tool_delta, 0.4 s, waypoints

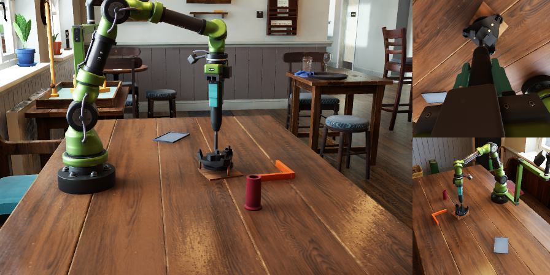R 32 258 1407, 0 100 0, -34 0 -94, 36. Camera 489, 0 26 97, 100 0 0

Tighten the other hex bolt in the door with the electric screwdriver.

R500500506500500500464
